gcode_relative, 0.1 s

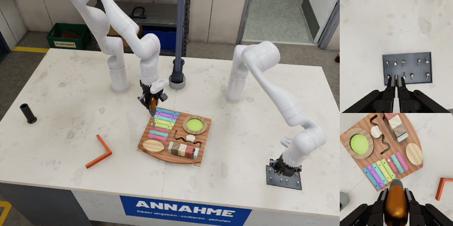R 362 -85 204, 0 1 -100, 76 -65 -1, 34. L 569 493 77, -19 3 -98, 14 99 0, 4. Camera 1191 87 1103, -65 -7 -75, -11 99 0

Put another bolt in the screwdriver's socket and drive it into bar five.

T1 G91 G1 X0.0 Y0.0 Z0.0 A0.0 B0.0 C0.0 S0.0
T2 G91 G1 X0.0 Y0.0 Z0.0 A0.0 B0.0 C0.0 S0.0
